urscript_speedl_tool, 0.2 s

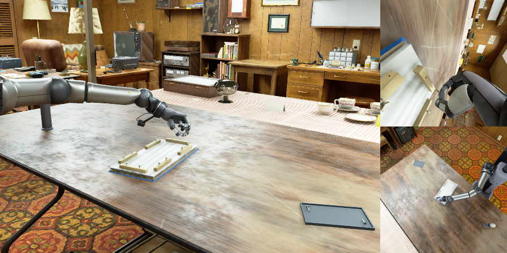R -14 391 1241, 47 68 -56, 75 3 66, 0, tips 15 34 90, 16 45 91, 6 36 59, -8 34 53. Base. Camera 438, 0 27 96, 100 -1 0

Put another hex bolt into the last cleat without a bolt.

speedl(in_tool([0.002, 0.003, -0.002, 0.04, -0.25, -0.04]), a=5)
rq_move(255)
set_thumb([0.000, 0.000, 0.000])
set_index([0.000, 0.000, 0.000])
set_middle([0.000, 0.000, 0.000])
set_ring([0.000, 0.000, 0.000])
set_base([0.000, 0.000, 0.00])
